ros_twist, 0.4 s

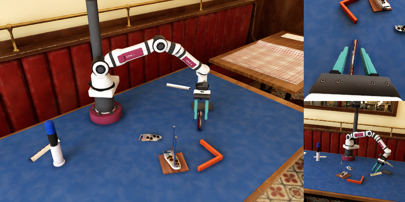R 499 -36 44, -2 -67 -74, -100 3 0, 40. Camera 354 -1134 804, -8 85 -52, 100 9 0

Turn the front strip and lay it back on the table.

twist: {linear: {x: 0.004, y: 0.049, z: -0.025}, angular: {x: 0.00, y: 0.00, z: -0.13}}
gripper: {position: 0.040}
